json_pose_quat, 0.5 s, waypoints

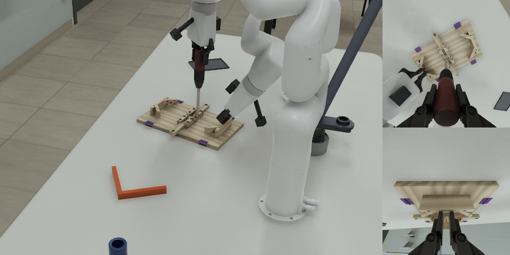R 280 10 75, 53 -16 -84, 29 96 1, 11. L 382 -38 247, 2 0 -100, 69 -72 1, 34. Camera 65 1464 896, 19 -84 -51, -97 -24 4
{"right": {"position": [0.280, 0.010, 0.075], "rotation": [0.284, 0.143, 0.947, -0.039], "gripper": 0.011}, "left": {"position": [0.382, -0.038, 0.247], "rotation": [0.002, 0.928, 0.374, 0.010], "gripper": 0.034}}

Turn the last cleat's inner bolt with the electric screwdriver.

{"right": {"position": [0.280, 0.007, 0.067], "rotation": [0.278, 0.144, 0.949, -0.041]}, "left": {"position": [0.383, -0.037, 0.245], "rotation": [0.001, 0.928, 0.374, 0.009], "gripper": 0.000}}
